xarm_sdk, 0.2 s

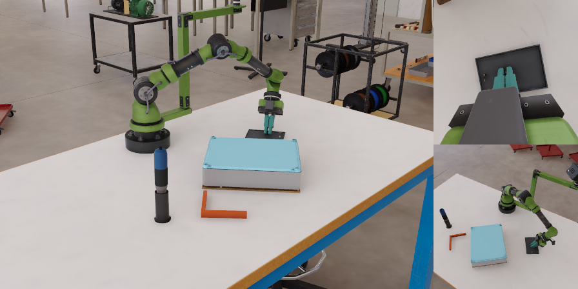R 261 391 21, 27 -45 -85, -86 -51 0, 6. Camera 1523 -1155 803, -65 65 -39, 71 71 0
arm.set_servo_cartesian([261.0, 391.5, 20.7, -180.0, -31.8, -59.4])
arm.set_gripper_position(56)

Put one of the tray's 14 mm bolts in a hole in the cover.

arm.set_servo_cartesian([261.0, 391.5, 33.9, -180.0, -31.9, -59.4])
arm.set_gripper_position(51)
